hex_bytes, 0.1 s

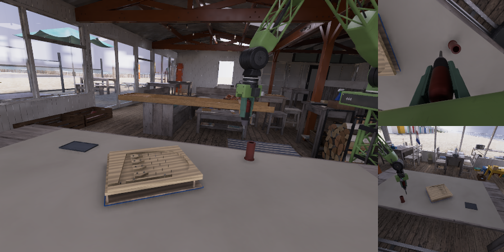R 258 167 805, 0 100 -1, 83 1 56, 32. Base. Camera 379, 1 26 96, 100 -5 0

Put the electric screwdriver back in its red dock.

7D48BB7FC800800800FFF800800800
